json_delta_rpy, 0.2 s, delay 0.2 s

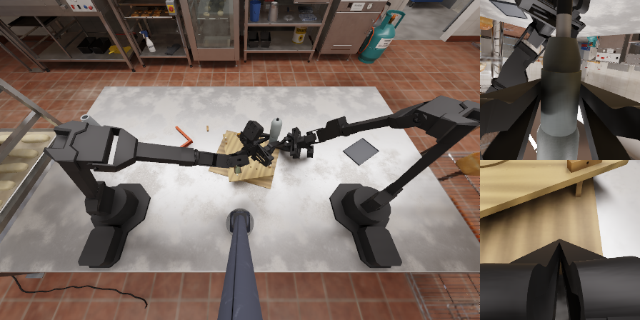R 343 -179 779, 17 73 -67, 97 -23 -1, 0. L 265 -125 943, 56 -81 -19, 81 58 -7, 29. Head 0 60. Camera -93 0 1412, 50 0 -87, 0 -100 0

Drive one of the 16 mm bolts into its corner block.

{"left": {"grip": 0.29}}
